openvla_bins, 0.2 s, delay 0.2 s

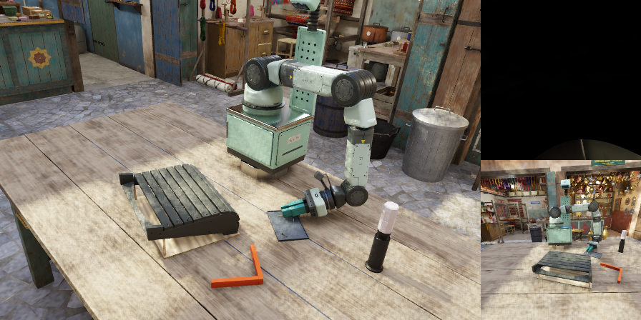R 146 165 1182, -95 28 10, 5 47 -88, 12. Camera 713, 5 -88 -47

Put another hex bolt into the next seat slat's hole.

128 129 128 128 128 128 33
